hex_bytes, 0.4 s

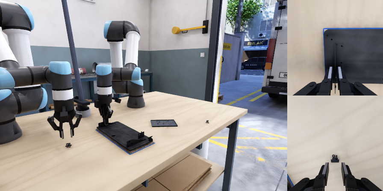R -329 307 652, -1 100 0, -92 -1 -40, 28. L -207 327 844, -2 100 1, 65 2 -76, 10. Camera 379, 0 22 98, 100 0 0

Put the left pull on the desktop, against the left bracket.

800800800800800800AC07FC80A6D38008008008F7
